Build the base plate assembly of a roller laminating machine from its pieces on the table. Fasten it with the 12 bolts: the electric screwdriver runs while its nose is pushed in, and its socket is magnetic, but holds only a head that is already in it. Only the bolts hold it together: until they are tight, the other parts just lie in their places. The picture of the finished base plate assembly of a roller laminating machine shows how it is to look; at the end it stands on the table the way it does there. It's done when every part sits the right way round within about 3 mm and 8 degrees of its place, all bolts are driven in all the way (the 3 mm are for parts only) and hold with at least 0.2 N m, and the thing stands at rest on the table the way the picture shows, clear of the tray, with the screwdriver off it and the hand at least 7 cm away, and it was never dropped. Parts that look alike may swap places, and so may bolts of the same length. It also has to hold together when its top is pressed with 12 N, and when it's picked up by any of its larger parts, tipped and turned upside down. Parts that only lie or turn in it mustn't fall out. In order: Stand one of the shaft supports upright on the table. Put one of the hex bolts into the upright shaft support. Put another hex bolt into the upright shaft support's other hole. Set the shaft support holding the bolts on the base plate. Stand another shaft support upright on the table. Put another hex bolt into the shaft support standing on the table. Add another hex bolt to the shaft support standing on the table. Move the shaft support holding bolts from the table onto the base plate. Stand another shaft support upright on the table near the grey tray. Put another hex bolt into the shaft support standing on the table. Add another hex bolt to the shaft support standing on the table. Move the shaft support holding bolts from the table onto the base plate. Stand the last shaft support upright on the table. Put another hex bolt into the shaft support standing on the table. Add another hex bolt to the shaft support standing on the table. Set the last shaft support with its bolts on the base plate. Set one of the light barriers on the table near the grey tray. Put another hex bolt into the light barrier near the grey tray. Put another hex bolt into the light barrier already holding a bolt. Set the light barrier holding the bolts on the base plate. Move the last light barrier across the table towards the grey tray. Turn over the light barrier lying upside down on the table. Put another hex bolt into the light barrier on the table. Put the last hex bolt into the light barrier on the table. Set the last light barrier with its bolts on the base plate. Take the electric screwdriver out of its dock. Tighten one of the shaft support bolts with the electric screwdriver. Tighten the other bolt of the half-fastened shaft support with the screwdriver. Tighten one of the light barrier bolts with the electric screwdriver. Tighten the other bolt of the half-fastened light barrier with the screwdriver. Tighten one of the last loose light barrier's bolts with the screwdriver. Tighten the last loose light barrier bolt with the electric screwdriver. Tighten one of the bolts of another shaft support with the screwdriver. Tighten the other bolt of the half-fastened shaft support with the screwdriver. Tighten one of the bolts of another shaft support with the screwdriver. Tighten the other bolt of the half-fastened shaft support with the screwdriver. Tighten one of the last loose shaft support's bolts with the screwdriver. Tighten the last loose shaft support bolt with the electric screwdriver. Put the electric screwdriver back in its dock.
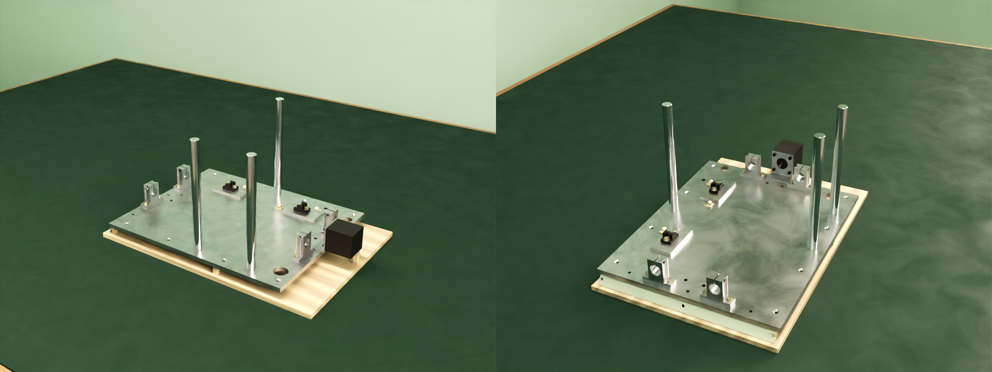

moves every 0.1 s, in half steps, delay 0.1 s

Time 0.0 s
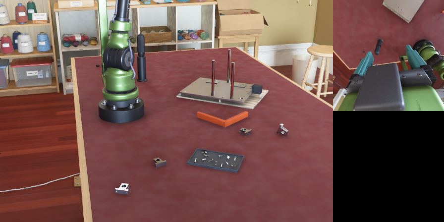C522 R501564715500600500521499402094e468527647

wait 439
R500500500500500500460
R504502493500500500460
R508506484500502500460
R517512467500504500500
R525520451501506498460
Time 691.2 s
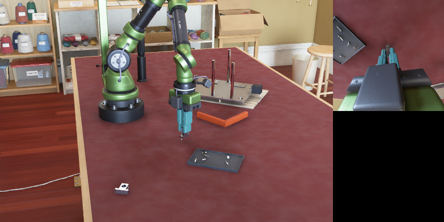C522 R516643570500600500430500571011e502537628

R523440526504496501500
R534436538506494502500
R546438551506492502500
R558442562506492502500
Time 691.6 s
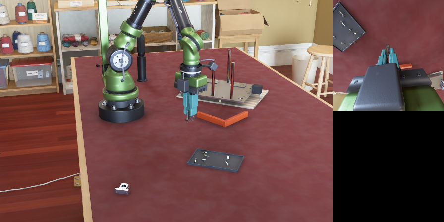C522 R524630579498600503427497568011e494533635

R561446571505490504500
R561452573503490503500
R562460576503492500500
R563466577503492500500
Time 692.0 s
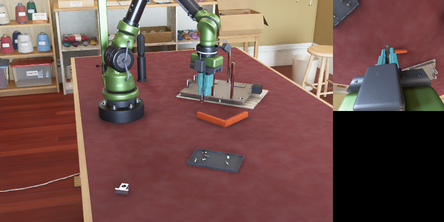C522 R537620595497600505423494563011e488531641

R564470580502490501500
R561474581500490500500
R561476581501492498500
R562478582501492498500
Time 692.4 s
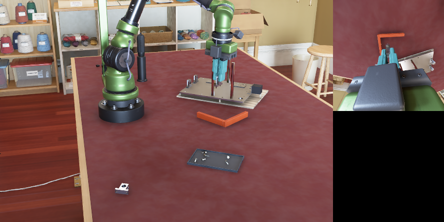C522 R550614612496600505419494558011e488532646

R564484583501492498500e519518534
R564490586500492497500
R563494587500492497500
R563498587500492497500
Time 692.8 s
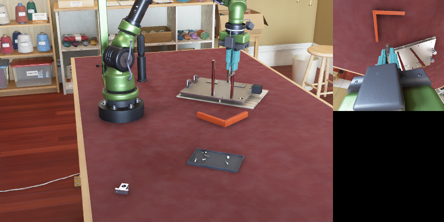C522 R564612631497600504415496553011e493537653

R560502588500494497500
R559506589500494497500
R555512591499492494500
R550518590
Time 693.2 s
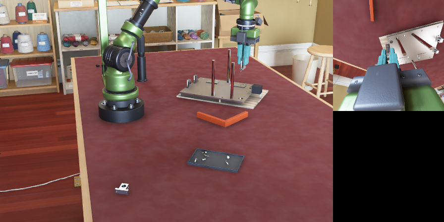C522 R576614650500600503413498549011e500543660

R548528590500494497500
R544538588498494499500
R537550582
R527560574497498500500
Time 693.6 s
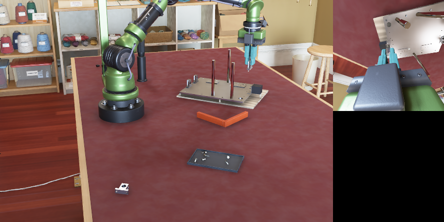C522 R584621666500600502411499546011e507553666

R520566560497498500500
R515568545497498500500
R507558529
R502544517498500499500
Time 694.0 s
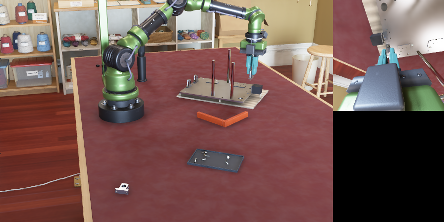C522 R587636677500600500411500545011e511563671

R501526508
R500514503
R500506500
hold
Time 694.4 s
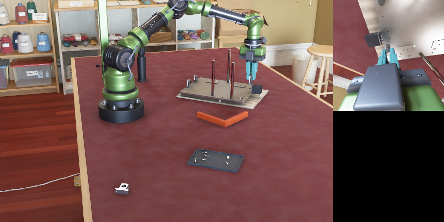C522 R587639677500600499411500545011e511564672

hold
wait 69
R500502500
R500506500
R500510500
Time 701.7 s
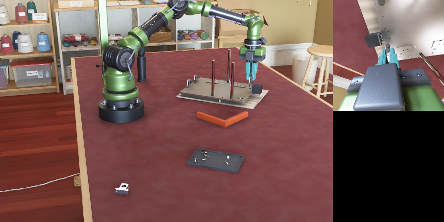C522 R587640677500600499411500545011e511565672

R500514500
R500514500
R500514500
R500512500
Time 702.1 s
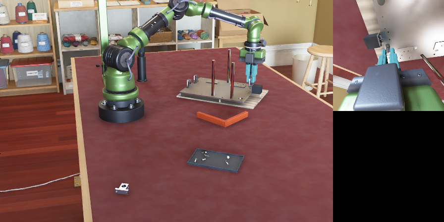C522 R587642677500600499411500545011e512566673

R500512500
R500510500
R497510500
R499508502
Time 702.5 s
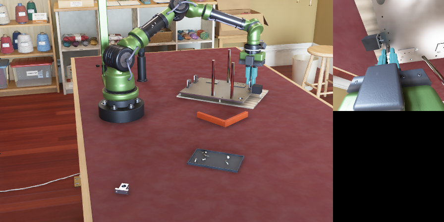C522 R587645677500600499411500545011e512567673

R500506500
hold
hold
hold
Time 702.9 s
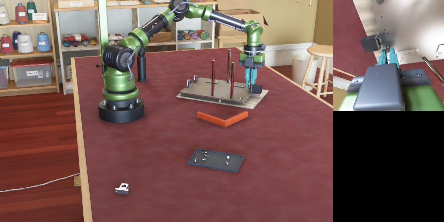C522 R587646677500600499411500545011e512567674

hold
hold
hold
hold
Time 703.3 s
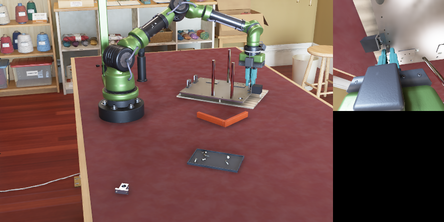C522 R587646677500600499411500545011e512567674

hold
hold
hold
hold
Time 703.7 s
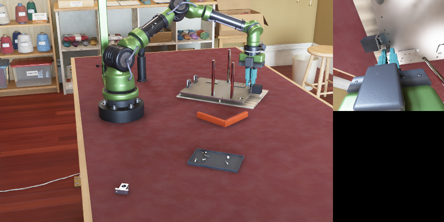C522 R587646677500600499411500545011e512567674

hold
hold
hold
hold
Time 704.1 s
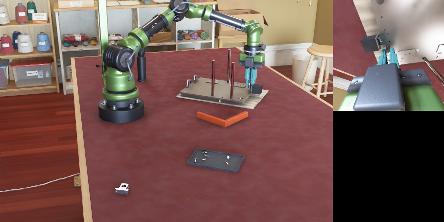C522 R587646677500600499411500545011e512567674

hold
hold
hold
hold
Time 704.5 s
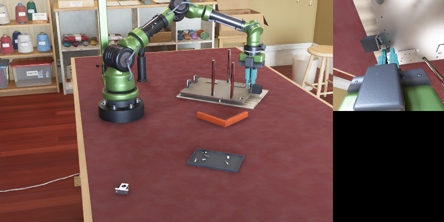C522 R587646677500600499411500545011e512567674

hold
hold
hold
hold
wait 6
